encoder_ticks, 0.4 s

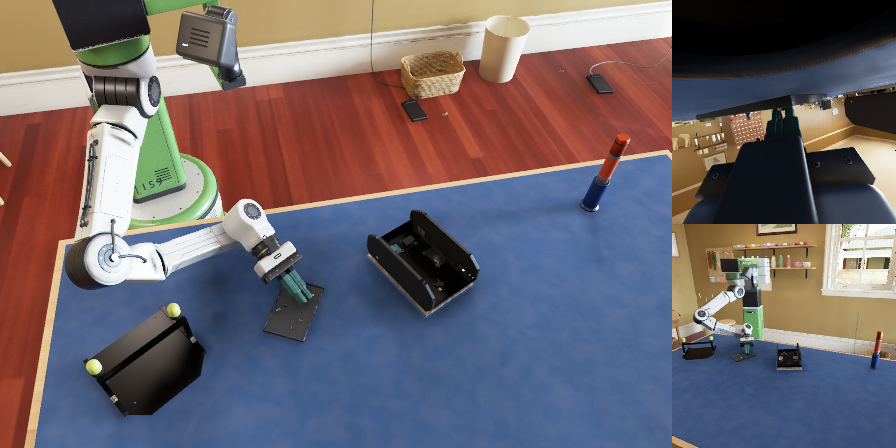R joints 31 72 -142 126 -21 -85 -65, 740 205 785, 84 27 -47, -31 95 0, 5. Torso joints 346. Base. Camera 1387 -28 1819, -59 29 -75, 44 90 0
2402,2867,433,3483,1805,1082,1313,5,346,0,0,2048

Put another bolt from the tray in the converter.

2351,2912,564,3584,1989,1021,1232,0,346,0,0,2048
